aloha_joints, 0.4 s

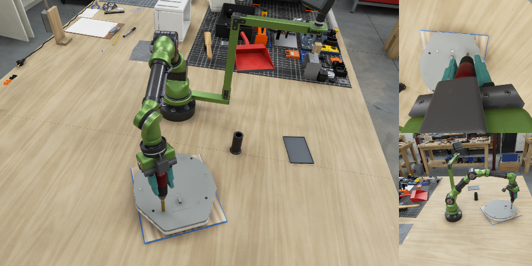R joints -5 37 2 66 -13 77 -61, 558 91 192, 19 18 -96, 67 -74 -1, 37. Camera 1027 251 896, -70 -10 -70, -18 98 5
[-0.079, 0.652, 0.036, 1.147, -0.224, 1.339, -1.056, 0.39]

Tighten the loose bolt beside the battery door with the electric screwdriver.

[-0.080, 0.653, 0.037, 1.164, -0.217, 1.317, -1.050, 0.29]
